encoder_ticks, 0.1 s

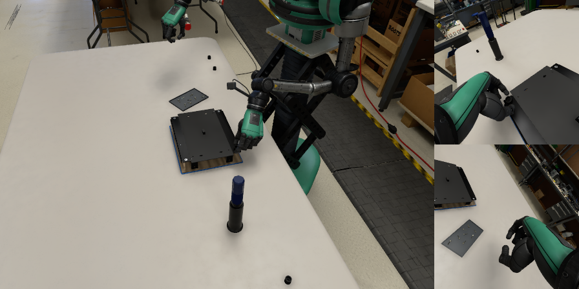R joints 25 69 -24 126 58 -66 26, 449 -244 229, 0 -1 -100, 95 32 0, 7, tips 17 31 106, 18 63 108, 7 44 74, -10 41 65, -21 39 59. L joints 1 13 -8 110 -18 -76 79, 486 265 66, 31 -18 -93, -50 -87 0, 13, tips 15 -27 124, 15 -67 125, 6 -43 74, -10 -40 66, -21 -39 59. Torso joints 310. Base. Camera 965 905 819, -39 -62 -68, -85 53 1
2336,2832,1772,3477,2706,1292,2340,7,17,31,106,18,63,108,7,44,74,-10,41,65,-21,39,59,2058,2192,1952,3303,1847,1181,2949,13,15,-27,124,15,-67,125,6,-43,74,-10,-40,66,-21,-39,59,310,0,0,2048

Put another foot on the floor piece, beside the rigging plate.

2336,2832,1772,3477,2706,1292,2340,7,17,31,106,18,63,108,7,44,74,-10,41,66,-21,39,59,2067,2191,1956,3326,1853,1151,2934,13,15,-27,124,15,-67,125,6,-43,73,-10,-40,66,-21,-39,59,310,0,0,2048
